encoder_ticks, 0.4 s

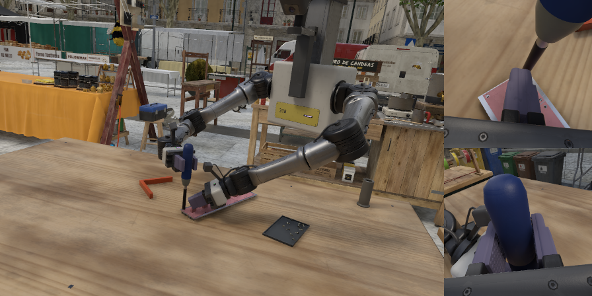R joints 56 25 -65 71 -28 36 -95, 648 -15 173, 25 97 0, 97 -25 2, 31. L joints 79 22 -118 85 -10 -24 -75, 632 4 45, 66 -57 -48, -65 -76 0, 0. Torso joints 289. Base. Camera 1240 689 501, -69 -66 -28, -71 70 9
2685,2337,1305,2858,1729,2456,968,31,2951,2295,706,3020,1937,1771,1200,0,289,0,0,2048

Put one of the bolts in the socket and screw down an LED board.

2677,2340,1311,2863,1732,2459,962,0,2950,2294,706,3021,1938,1770,1200,0,289,0,0,2048
